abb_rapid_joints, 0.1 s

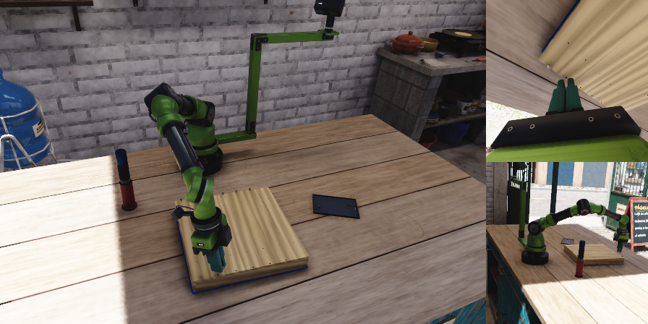R joints 41 57 48 68 -53 75 -67, 548 -123 80, 14 15 -98, -74 68 0, 6. Camera 1088 -319 751, -76 35 -55, 39 92 5
MoveAbsJ [41.5,57.0,48.2,67.6,-53.2,74.7,-66.8], vmax, fine, tool0;
g_MoveTo 6.1;

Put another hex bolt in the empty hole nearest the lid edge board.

MoveAbsJ [41.8,57.0,48.2,67.9,-53.2,74.4,-66.9], vmax, fine, tool0;
g_MoveTo 0.0;
